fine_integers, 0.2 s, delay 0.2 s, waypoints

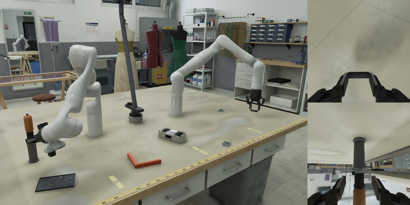R 259 -690 135, -88 -23 -42, 26 -97 0, 59. L 435 780 75, 1 1 -100, 95 33 1, 47. Camera 1424 -866 599, -78 56 -27, 58 81 0
25882,-69039,13528,25196,3286,-16038,5851,43453,77998,7456,18212,25562,206,4736

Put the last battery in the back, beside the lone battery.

25871,-69052,13533,25192,3284,-16043,5852,43558,69085,8228,15774,27206,137,3854
